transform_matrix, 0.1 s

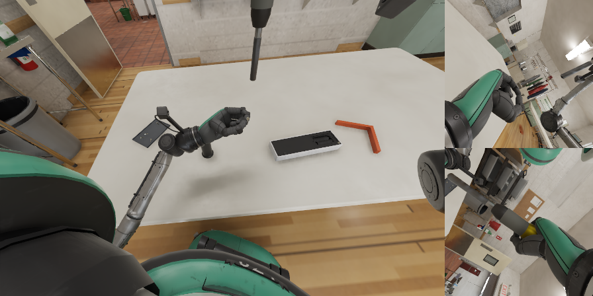R 446 121 510, 57 82 -10, -82 56 -7, 0, tips 36 65 102, 20 35 71, 6 34 70, -9 31 66, -22 30 63. L 409 65 235, -8 -96 25, -100 9 0, 0, tips 18 -38 106, 19 -51 108, 6 -43 70, -10 -41 62, -21 -39 56. Base. Head 20 46. Camera 141 27 497, 53 24 -81, 34 -94 -5
right matrix: 0.000 -0.823 0.567 0.446 -0.127 0.563 0.817 0.121 -0.992 -0.073 -0.105 0.510; gripper: 0.000; thumb: 0.036 0.065 0.102; index: 0.020 0.035 0.071; middle: 0.006 0.034 0.070; ring: -0.009 0.031 0.066; little: -0.022 0.030 0.063
left matrix: 0.024 -0.996 -0.083 0.409 0.253 0.087 -0.964 0.065 0.967 0.002 0.254 0.235; gripper: 0.000; thumb: 0.018 -0.038 0.106; index: 0.019 -0.051 0.108; middle: 0.006 -0.043 0.070; ring: -0.010 -0.041 0.062; little: -0.021 -0.039 0.056
base: 0.000 0.000 0.000
head: 0.347 0.803

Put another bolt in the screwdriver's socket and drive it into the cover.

right matrix: -0.003 -0.824 0.567 0.445 -0.132 0.562 0.816 0.121 -0.991 -0.073 -0.110 0.511; thumb: 0.033 0.070 0.099; index: 0.021 0.044 0.056; middle: 0.005 0.045 0.056; ring: -0.010 0.043 0.051; little: -0.023 0.038 0.045
left matrix: 0.022 -0.996 -0.083 0.410 0.258 0.086 -0.962 0.063 0.966 0.000 0.259 0.235; thumb: 0.017 -0.040 0.105; index: 0.019 -0.049 0.107; middle: 0.006 -0.043 0.071
